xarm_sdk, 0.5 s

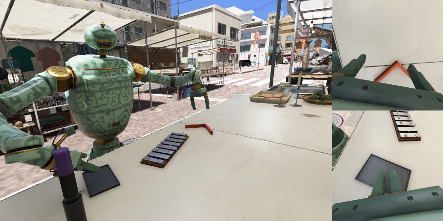R 519 -321 51, 0 74 -67, 92 26 29, 13. L 504 412 103, 21 0 -98, 96 -18 20, 105. Base. Camera 1049 -530 374, -65 72 -25, 75 66 -5
right.set_servo_cartesian([519.4, -321.2, 51.3, 157.0, -42.9, 122.1])
right.set_gripper_position(101)
left.set_servo_cartesian([503.9, 411.6, 103.2, 168.2, -2.2, 79.9])
left.set_gripper_position(808)
base.move(0.0, 0.0, 0.0)

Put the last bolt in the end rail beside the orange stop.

right.set_servo_cartesian([528.6, -382.8, 35.6, 178.1, -49.5, 90.2])
left.set_servo_cartesian([503.8, 411.6, 103.2, 168.2, -2.2, 79.9])
